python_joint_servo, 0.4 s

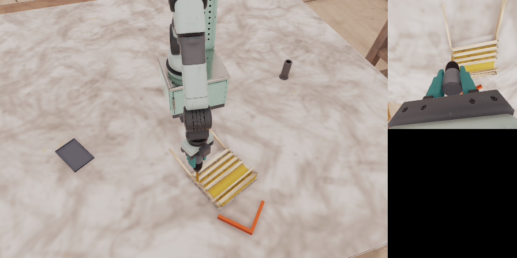R joints 14 32 3 118 -2 32 -33, 408 -113 190, -2 1 -100, -39 92 2, 36. Camera 901 -280 1010, -59 19 -78, 30 95 0
arm.servo_j([0.250, 0.552, 0.055, 2.052, -0.036, 0.560, -0.577])
arm.gripper.move(0.036)

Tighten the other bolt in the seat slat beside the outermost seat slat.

arm.servo_j([0.226, 0.535, 0.039, 2.066, -0.044, 0.548, -0.548])
arm.gripper.move(0.000)
